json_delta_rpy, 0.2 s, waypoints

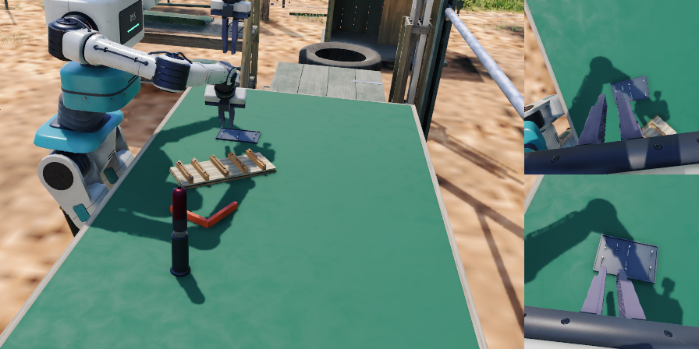R 426 109 840, -4 54 -84, 100 7 -1, 18. L 399 261 1046, 0 0 -100, 100 -10 0, 18. Base. Camera 729 -1654 1598, -9 88 -47, 99 13 6

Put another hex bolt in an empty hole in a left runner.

{"right": {"position": {"x": 1.4, "y": 35.2, "z": -7.1}, "rotation": {"roll": 8.9, "pitch": 0.4, "yaw": -0.5}}, "left": {"position": {"x": 0.1, "y": -0.1, "z": -0.1}}}
